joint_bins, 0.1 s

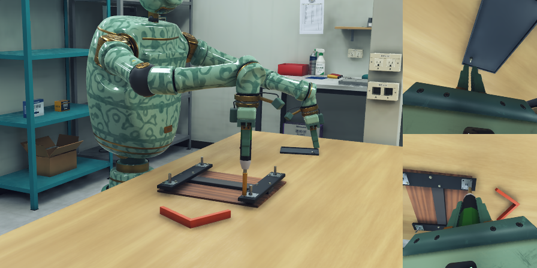R joints 84 42 -63 61 114 -121 37, 611 -378 157, 0 0 -100, 34 -94 0, 30. L joints 73 41 -72 74 86 -90 80, 621 325 39, 22 8 -97, -36 93 0, 8. Torso joints 273. Base. Camera 1163 -1779 502, -43 88 -20, 90 44 2

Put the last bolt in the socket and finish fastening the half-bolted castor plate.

129 129 128 130 130 126 130 1 128 129 128 129 128 128 128 20 128 128 128 128
